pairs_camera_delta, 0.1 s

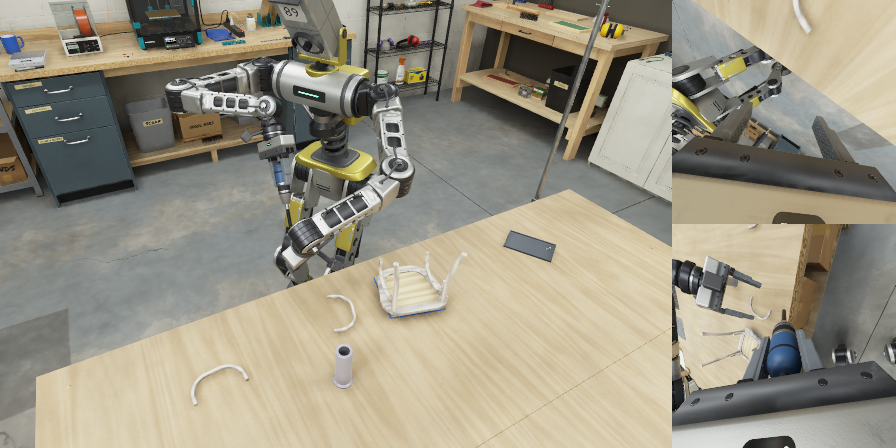R -150 -119 1229, 17 98 6, -71 8 70, 35. L -81 86 1159, -7 29 95, -74 62 -24, 84. Base. Camera 907, 2 -80 -60

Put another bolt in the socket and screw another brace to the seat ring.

R: position x=+0 y=-1 z=+0 rotation rx=-0.1 ry=+0.0 rz=-0.1 grip=-10 | L: position x=+8 y=+17 z=-6 rotation rx=-7.5 ry=+0.8 rz=-14.5 | base forward=+0 left=+0 turn_left=+0.0
